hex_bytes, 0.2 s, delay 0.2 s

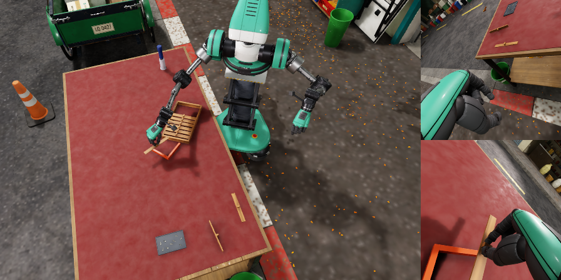R -352 1474 984, -5 100 -4, -78 -7 -62, 0, tips 16 36 125, 17 55 126, 6 44 65, -10 42 57, -21 41 52. L 435 1317 958, -1 100 0, 49 0 87, 14, tips 15 -26 124, 15 -67 126, 6 -43 75, -10 -40 66, -21 -39 59. Base. Camera 1579, -1 83 56, 100 2 0

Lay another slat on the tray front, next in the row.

800800800800800800FFF800800800800800800800800800800800800800800800800800800800800800DA08008008008008008008008008008008008008008008006F7728821
